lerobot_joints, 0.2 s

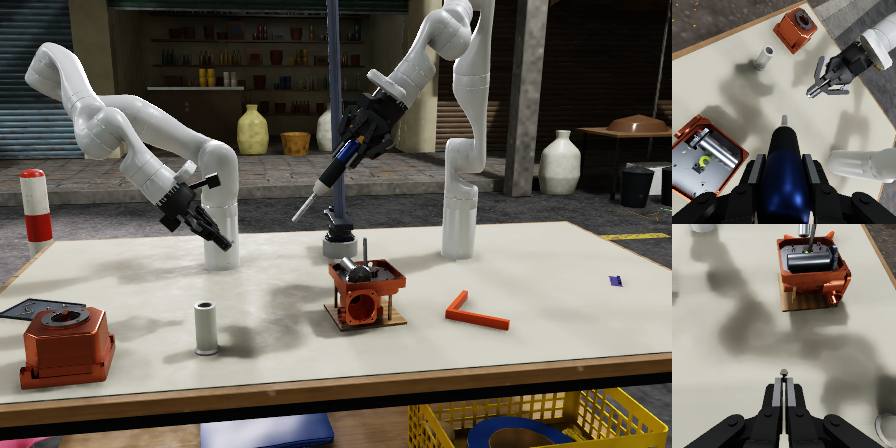R joints -77 59 -78 116 18 53 85, 378 -318 164, 0 68 -73, 100 0 0, 2. L joints 25 12 -4 100 -42 53 32, 396 -50 343, 3 -64 -77, -64 -60 48, 32. Camera 1592 -265 513, -96 15 -25, 16 99 0
{"right_j1.pos": -77.1, "right_j2.pos": 59.2, "right_j3.pos": -77.7, "right_j4.pos": 116.4, "right_j5.pos": 18.0, "right_j6.pos": 52.5, "right_j7.pos": 84.8, "right_grip.pos": 2, "left_j1.pos": 25.3, "left_j2.pos": 11.7, "left_j3.pos": -4.2, "left_j4.pos": 100.5, "left_j5.pos": -42.3, "left_j6.pos": 52.8, "left_j7.pos": 31.7, "left_grip.pos": 37}

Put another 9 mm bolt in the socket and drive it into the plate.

{"right_j1.pos": -73.0, "right_j2.pos": 62.1, "right_j3.pos": -78.9, "right_j4.pos": 117.3, "right_j5.pos": 14.8, "right_j6.pos": 48.2, "right_j7.pos": 83.1, "right_grip.pos": 1, "left_j1.pos": 25.2, "left_j2.pos": 11.7, "left_j3.pos": -4.2, "left_j4.pos": 100.5, "left_j5.pos": -42.5, "left_j6.pos": 52.9, "left_j7.pos": 31.9, "left_grip.pos": 1}
